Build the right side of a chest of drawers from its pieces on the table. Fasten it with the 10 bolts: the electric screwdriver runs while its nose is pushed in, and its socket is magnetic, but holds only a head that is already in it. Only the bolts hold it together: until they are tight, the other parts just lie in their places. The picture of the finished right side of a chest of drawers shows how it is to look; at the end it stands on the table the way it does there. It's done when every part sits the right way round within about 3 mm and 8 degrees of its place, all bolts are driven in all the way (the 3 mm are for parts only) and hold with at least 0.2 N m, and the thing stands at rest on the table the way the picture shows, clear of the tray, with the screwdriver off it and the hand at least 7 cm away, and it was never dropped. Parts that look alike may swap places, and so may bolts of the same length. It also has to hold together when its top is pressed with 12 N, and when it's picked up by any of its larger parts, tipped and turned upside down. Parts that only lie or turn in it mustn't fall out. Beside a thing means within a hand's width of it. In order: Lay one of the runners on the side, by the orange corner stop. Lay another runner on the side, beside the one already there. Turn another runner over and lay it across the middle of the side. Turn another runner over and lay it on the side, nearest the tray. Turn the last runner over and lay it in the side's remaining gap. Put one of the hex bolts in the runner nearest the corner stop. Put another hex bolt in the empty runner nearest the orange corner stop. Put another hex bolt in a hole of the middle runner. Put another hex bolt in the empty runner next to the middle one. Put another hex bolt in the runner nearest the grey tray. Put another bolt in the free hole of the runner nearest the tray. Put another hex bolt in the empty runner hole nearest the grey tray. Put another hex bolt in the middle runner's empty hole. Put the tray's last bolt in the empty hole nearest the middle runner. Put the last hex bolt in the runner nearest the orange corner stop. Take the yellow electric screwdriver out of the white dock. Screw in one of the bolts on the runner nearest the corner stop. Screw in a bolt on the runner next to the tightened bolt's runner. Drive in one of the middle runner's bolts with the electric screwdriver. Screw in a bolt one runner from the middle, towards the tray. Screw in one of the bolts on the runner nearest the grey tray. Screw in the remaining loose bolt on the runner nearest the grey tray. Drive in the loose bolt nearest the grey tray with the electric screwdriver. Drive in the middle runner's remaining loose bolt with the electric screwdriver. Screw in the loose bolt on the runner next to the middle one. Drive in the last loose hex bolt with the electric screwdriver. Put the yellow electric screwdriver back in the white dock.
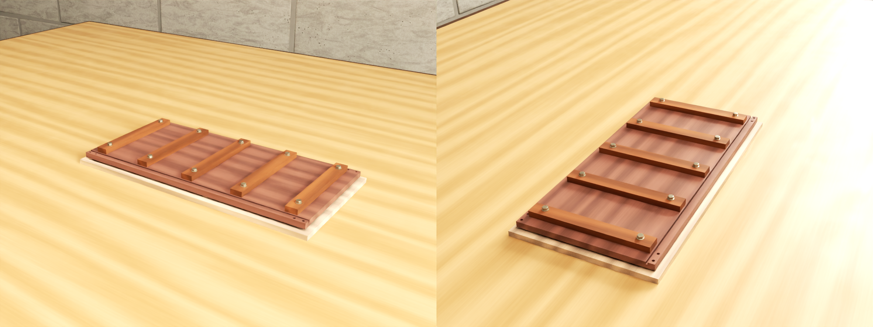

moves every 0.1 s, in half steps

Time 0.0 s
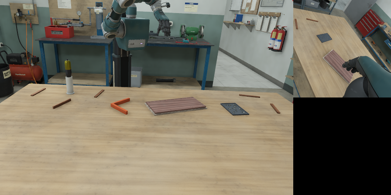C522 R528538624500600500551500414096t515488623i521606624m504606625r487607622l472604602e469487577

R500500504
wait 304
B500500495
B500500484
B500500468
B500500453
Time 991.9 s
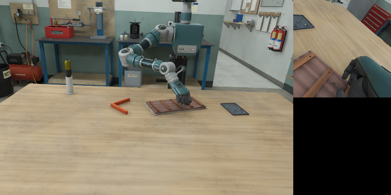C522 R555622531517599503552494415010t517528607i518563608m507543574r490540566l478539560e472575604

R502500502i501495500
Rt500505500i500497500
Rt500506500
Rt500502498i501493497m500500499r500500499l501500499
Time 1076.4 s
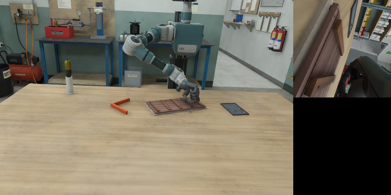C522 R565619529480547414598500478000t518540606i519552608m507544571r490540564l479539557e480554590

hold
hold
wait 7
Rt499501500
hold
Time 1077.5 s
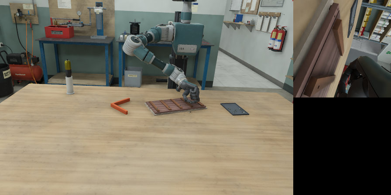C522 R565619529480547414598500478000t518540606i519552608m507544571r490540564l479539557e480554590

hold
hold
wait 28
Rt500501499
hold
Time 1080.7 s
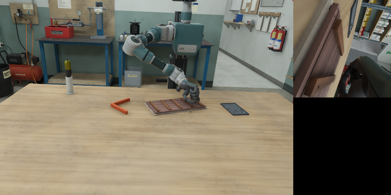C522 R565619529480547414598500478000t517540607i519553608m507544571r490540564l479539557e480554590

hold
Ri500499500
hold
hold
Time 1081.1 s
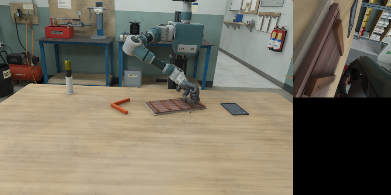C522 R565619529480547414598500478000t517540606i519553608m507544571r490540564l479539557e480554590

R502500502
R504502504
R506506506t501501499
R506510506
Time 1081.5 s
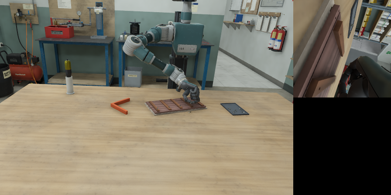C522 R565620530480547414598500478000t517540606i519553608m507544571r490540564l479539557e480554589

R506510506
R504508504
R504506504e506502496
Rt500501500
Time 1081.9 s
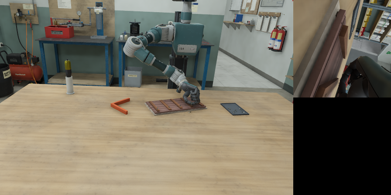C522 R566622530480547414597500478000t518540606i519553608m507544571r490540564l479539557e481556589

hold
Ri500499499
hold
hold
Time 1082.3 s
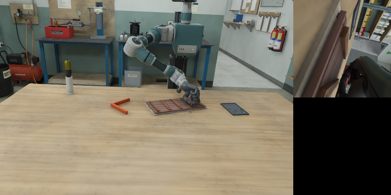C522 R566622530480547414597500478000t518540606i519552608m507544571r490540564l479539557e481555589

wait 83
R500500502
hold
R500500500
hold
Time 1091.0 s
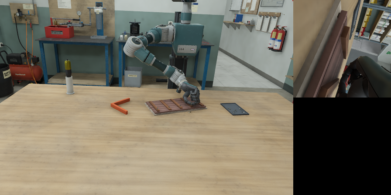C522 R566622530480547414598500478000t518540606i519553608m507544571r490540564l479539557e481555589

hold
R502500502
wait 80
R500500502
R500502502
hold
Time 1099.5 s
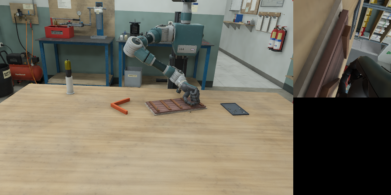C522 R565622530480547414598500478000t518540606i519553608m507544571r490540564l479539557e481556589

R502500502
hold
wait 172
R502498502
R502494502
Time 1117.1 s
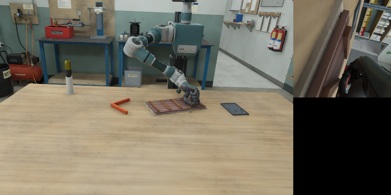C522 R565622530480547414597500478000t518540606i519552608m507544571r490540564l479539557e481556589

R502490502
R500488502
R500490502
hold
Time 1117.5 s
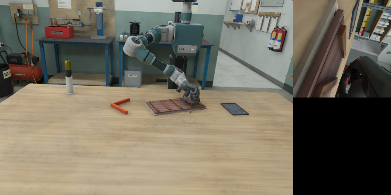C522 R565621530480547414598500478000t518540606i519552608m507544571r490540564l479539557e481555589

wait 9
R502498502
R502496502
R500488504502502500500
R493472513508506497500
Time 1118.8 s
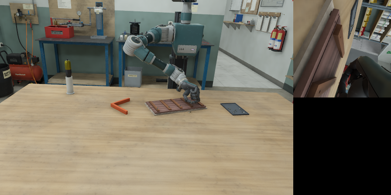C522 R565619531480548415597500477000t518540606i519552608m507544571r490540564l479539557e481554589

R484460525518510495500
R469460544533516488500e467442518
R460468557545522483500
R454480565551526479500
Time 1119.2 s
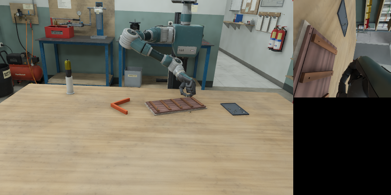C522 R558613540476568431594498465000t518540606i519552608m507544571r490540564l479539557e475544592

R452488565551528477500
R448496566550528475500
R446500566548528473500e444474562
R446506566546528469500
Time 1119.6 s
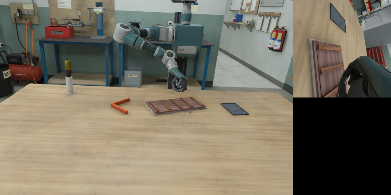C522 R549613552479589459586497450000t518540606i519552608m507544571r490540564l479539557e464538603

R446512566544528467500
R444522566544528465500
R446528564540528463500
R448540562537526461500
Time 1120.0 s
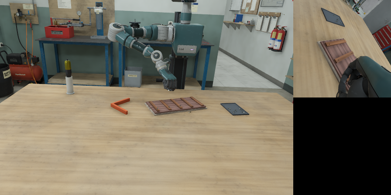C522 R537618568500600492572495431000t518540606i519552608m507544571r490540564l479539557e452539620

R456548557532524466500e464530587
R468548538520516477500
R484542523511510487500
R495524508
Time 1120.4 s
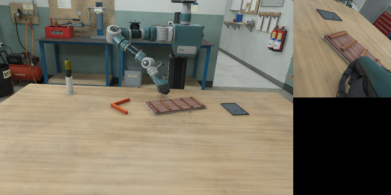C522 R531627575516599505563494423000t518540606i519552608m507544571r490540564l479539557e447544632

hold
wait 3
R502500502
R502504502
R502508502
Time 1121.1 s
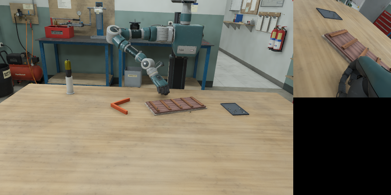C522 R531628576515599505563494423000t518540606i519552608m507544571r490540564l479539557e447545632

R502510502e498510504
R502508504
R500510504
R502508502
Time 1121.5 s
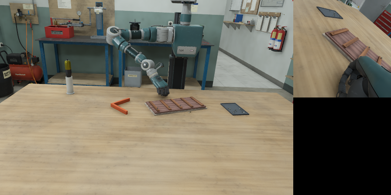C522 R531630576515599505563494423000t518540606i519552608m507544571r490540564l479539557e447546632

R502510502
R502500502
hold
Rt500499500i500501500
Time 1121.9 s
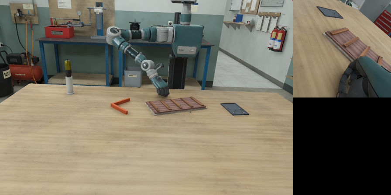C522 R531630576515599505563494423000t518540606i519553608m507544571r490540564l479539557e447546632

Rt500498500i500502500
Rt500497500i500503500
Rt500497500i499505500m500500501
Rt500497500
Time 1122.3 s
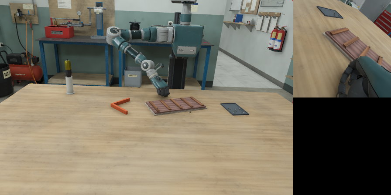C522 R531630576515599505563494423000t518538606i519555608m507544571r490540564l479539557e447546632

Rt500497500
hold
Rt500499501
Rt500500501
hold
Rt500501500
R502500502
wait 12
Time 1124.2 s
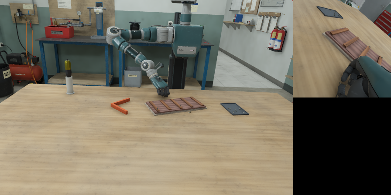C522 R531630576515599505563494423000t518536606i518558608m507544572r490540564l479539557e447546632

R500492498
R496482494
R491478493r500500501l500500501
R493480492m500500501l500500502e495500516
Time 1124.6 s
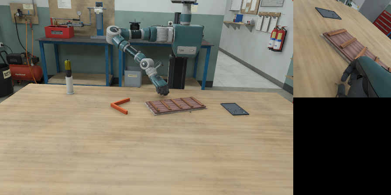C522 R530628575515599505563494423000t518536606i518558608m507544572r490540564l479539557e447545633

R496486494500500498500r500500502
Rm500500502
R502498500500500500500l500500501
hold
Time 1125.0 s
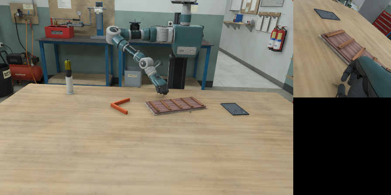C522 R529626574516599505563494423000t518536606i518558608m507543574r490540566l479539559e446546635

hold
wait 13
R504502506
R507506508
R509508509
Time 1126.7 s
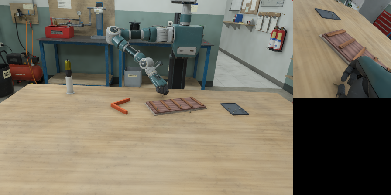C522 R529627574516599505563494423000t518536606i518558608m507543574r490540566l479539560e446546635

R509508509500498500500
R507510510
R505510508
R504510504
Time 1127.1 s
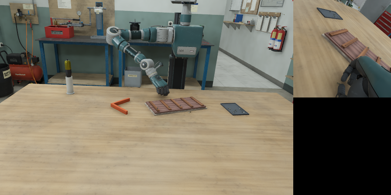C522 R530629576516599505564494423000t518536606i518558608m507543574r490540566l479539560e447547634

R502510502
R502510502
R502508502
R502508502
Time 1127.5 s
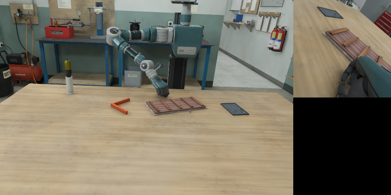C522 R530630576516599505564494423000t518536606i518558608m507543574r490540566l479539560e447547633

R502498502
hold
hold
R502500502
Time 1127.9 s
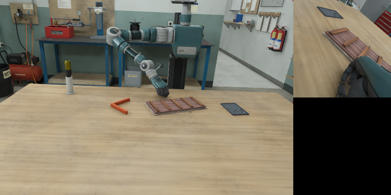C522 R530630575516599505564494423000t518536606i518558608m507543574r490540566l479539560e447547633

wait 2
Rt500503500i501496500
Rt500504500i501495500
hold
Rt500503500i500496500
